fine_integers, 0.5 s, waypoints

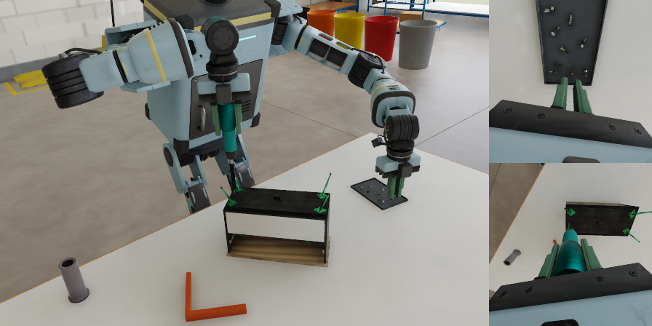R 410 -215 335, 2 -1 -100, 58 81 0, 36. L 565 234 35, 0 0 -100, 38 93 0, 12. Base. Camera 1143 -685 716, -72 50 -48, 60 80 -7
40957,-21502,33518,9554,29742,-70,3643,56545,23359,3495,-6033,-30830,-61,1186,0,0,0

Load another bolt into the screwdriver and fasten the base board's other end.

40757,-21406,32943,9558,29739,-69,0,56344,23452,3498,-4271,-31121,-61,992,-1,1,0
